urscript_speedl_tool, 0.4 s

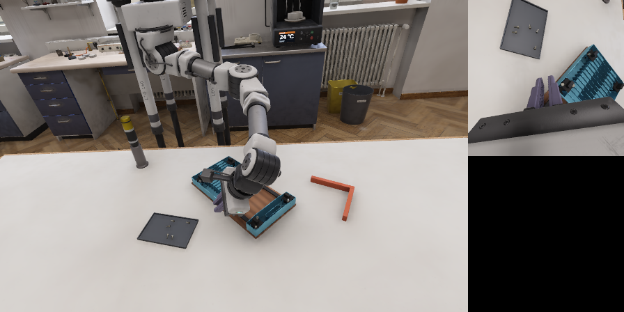R -84 503 474, -51 80 31, -11 -41 90, 10. Base. Camera 573, -5 58 81, 100 8 0

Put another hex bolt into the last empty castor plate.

speedl(in_tool([0.133, -0.024, 0.110, -0.16, 0.34, 1.20]), a=5)
rq_move(232)
set_base([0.000, 0.000, 0.000])
